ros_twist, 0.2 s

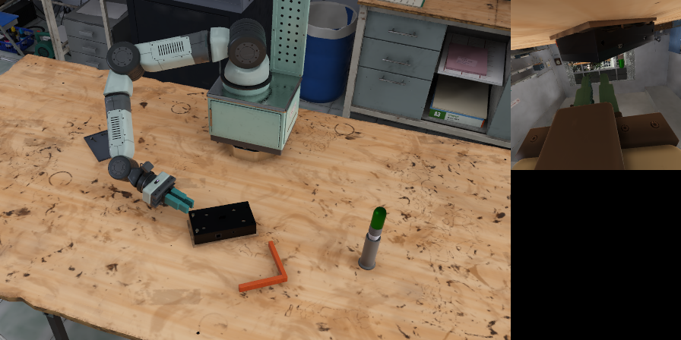R 425 -62 80, 19 97 -18, -98 19 -1, 14. Camera 1398 423 1161, -72 -21 -66, -30 95 3

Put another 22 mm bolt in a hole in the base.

twist: {linear: {x: -0.092, y: -0.144, z: 0.038}, angular: {x: -0.42, y: 0.15, z: -0.62}}
gripper: {position: 0.014}
